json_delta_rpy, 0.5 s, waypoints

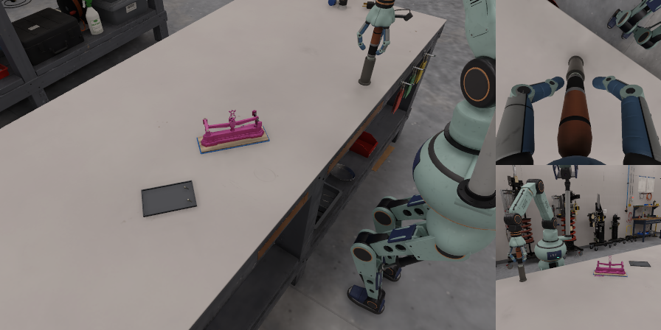R 370 -302 154, 0 2 -100, 0 100 2, 50, tips 0 -34 147, 29 17 147, -28 17 147. Base. Camera -11 951 836, 42 -55 -73, -80 -60 -1

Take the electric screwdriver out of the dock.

{"arm": {"position": {"x": -0.7, "y": 2.1, "z": -7.9}, "grip": 0.36, "thumb": {"thumb_x": 0.0, "thumb_y": -0.2, "thumb_z": 0.1}, "index": {"index_x": 0.6, "index_y": 0.3, "index_z": -0.1}, "middle": {"middle_x": -0.4, "middle_y": -0.3, "middle_z": 0.0}}, "base": {"forward": 0.0, "left": 0.1, "turn_left": 0.0}}
